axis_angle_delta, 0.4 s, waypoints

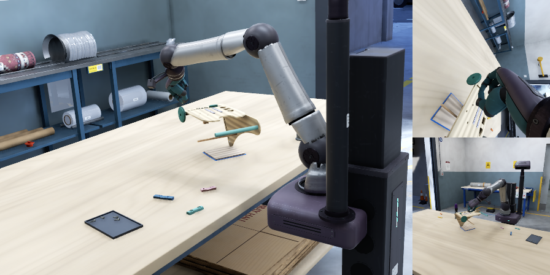R 653 -125 211, -20 -46 -86, 92 -38 -1, 0, tips 18 40 106, 19 52 108, 6 45 63, -10 43 56, -22 42 51. Base. Camera -560 1277 622, 60 -75 -28, -79 -61 -6

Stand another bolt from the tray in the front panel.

position: 1.9 -7.0 -2.6; rotation: -0.56 -0.74 0.36 0.3; thumb: 0.2 1.5 -0.9; index: 0.4 -1.6 -1.2; middle: 0.0 0.0 0.1; ring: 0.0 0.0 0.0; little: 0.0 0.0 0.0
base: 0.0 0.0 0.0
